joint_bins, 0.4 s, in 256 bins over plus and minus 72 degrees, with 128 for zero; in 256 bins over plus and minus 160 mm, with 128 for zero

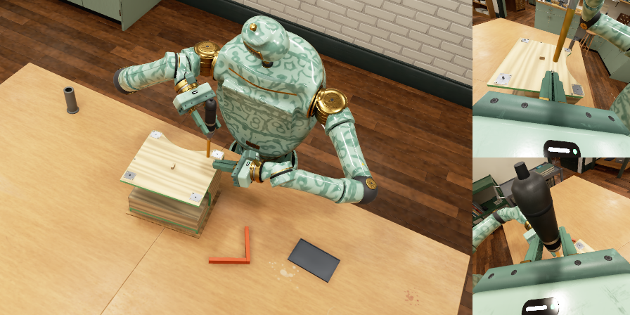R joints 108 33 -48 110 -113 81 -7, 523 -8 405, 37 81 -46, 91 -42 0, 31. L joints 87 46 -60 113 -76 49 -46, 520 21 255, 8 -96 -28, -100 -9 0, 2. Torso joints 172. Camera 1436 442 1442, -61 -24 -75, -45 89 8

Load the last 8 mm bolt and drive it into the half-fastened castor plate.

128 128 128 128 128 128 128 51 130 124 126 127 124 126 133 0 128
